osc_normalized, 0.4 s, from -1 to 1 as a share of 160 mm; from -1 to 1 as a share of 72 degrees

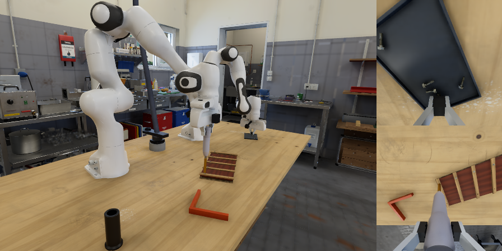R 435 -145 219, 1 0 -100, 0 100 0, 34. L 342 694 22, 0 0 -100, -99 12 0, 0. Camera 904 -931 464, -57 79 -23, 81 59 2

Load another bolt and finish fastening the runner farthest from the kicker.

[0.000, -0.001, 0.000, 0.000, 0.000, 0.000, 0.39, 0.003, 0.044, 0.087, 0.000, 0.000, 0.000, 0.62]
